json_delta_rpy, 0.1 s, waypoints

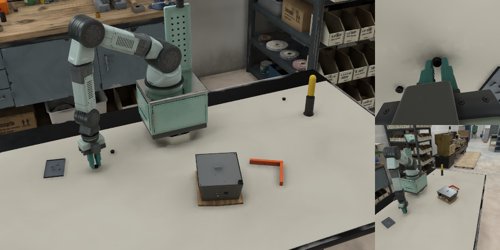R 125 -376 27, 0 0 -100, 25 -97 0, 17. Camera 1723 -533 1198, -79 28 -54, 35 94 -3

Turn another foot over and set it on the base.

{"arm": {"position": {"x": 25.7, "y": 11.8, "z": 70.0}, "rotation": {"roll": 0.0, "pitch": 0.1, "yaw": 0.0}, "grip": 0.13}}
